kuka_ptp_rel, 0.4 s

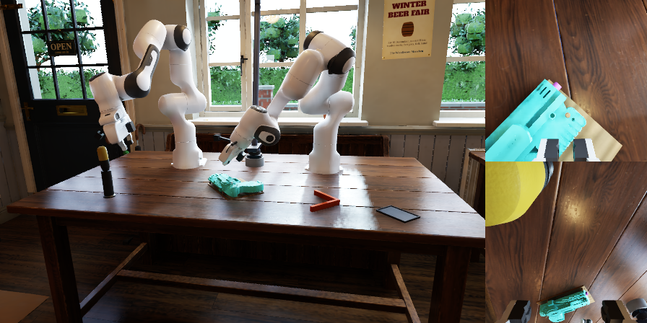R joints 46 1 -58 135 14 57 57, 511 -428 212, -16 23 -96, -97 -22 11, 61. L joints -14 39 53 145 -42 -3 -28, 338 -63 104, -11 -55 -83, -98 17 2, 12. Camera 1712 312 474, -95 -21 -25, -21 98 -2

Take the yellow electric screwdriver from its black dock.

R: PTP_REL {A1 -2.77, A2 0.88, A3 -0.82, A4 -4.07, A5 -8.21, A6 -5.23, A7 -11.77}
R: GRIP(65.0)
